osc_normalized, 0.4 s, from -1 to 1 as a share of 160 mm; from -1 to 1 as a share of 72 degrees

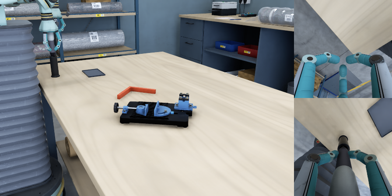R 309 81 157, 3 2 -100, 34 -94 -1, 20, tips 0 -20 146, 16 11 146, -14 7 145. L 403 402 198, -1 0 -100, -17 -99 0, 17, tips 0 16 133, 15 -9 133, -14 -8 133. Base. Camera 53 -1544 438, 43 84 -34, 89 -46 -1

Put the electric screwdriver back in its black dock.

[0.005, -0.001, -0.052, 0.000, 0.000, 0.000, 0.92, 0.000, 0.000, 0.000, 0.000, 0.000, 0.000, 0.000, 0.000, 0.000, 0.000, 0.000, 0.000, 0.000, 0.000, 0.000, 0.77, 0.000, 0.000, 0.000, 0.000, 0.000, 0.000, 0.000, 0.000, 0.000, 0.000, 0.000, 0.000]
